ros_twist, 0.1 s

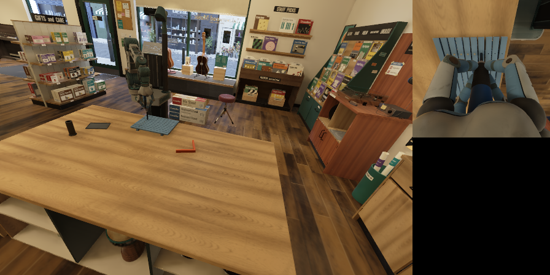R 392 212 154, -1 -1 -100, -72 70 0, 25, tips 0 -23 155, 23 0 155, 0 22 156, -21 0 156. Base. Camera 1580 959 695, -84 -16 -51, -24 96 10

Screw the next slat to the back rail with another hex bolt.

twist: {linear: {x: 0.000, y: 0.000, z: 0.000}, angular: {x: 0.00, y: 0.00, z: 0.00}}
gripper: {position: 0.011}
thumb: {thumb_x: 0.000, thumb_y: 0.000, thumb_z: 0.000}
index: {index_x: 0.000, index_y: 0.000, index_z: 0.000}
middle: {middle_x: 0.000, middle_y: 0.000, middle_z: 0.000}
ring: {ring_x: 0.000, ring_y: 0.000, ring_z: 0.000}
cmd_vel: {linear: {x: 0.000, y: 0.000}, angular: {z: 0.00}}
